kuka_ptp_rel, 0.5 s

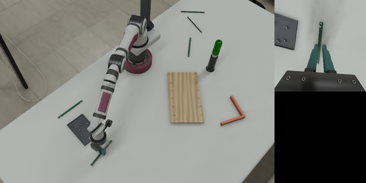R joints 61 75 38 -22 79 -4, 271 -499 16, 0 -1 -100, 99 17 0, 14. Camera 769 -769 1345, -39 39 -83, 71 71 0

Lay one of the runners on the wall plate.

PTP_REL {A1 0.01, A2 0.34, A3 -0.42, A4 -0.06, A5 0.14, A6 -0.06}
GRIP(9.8)
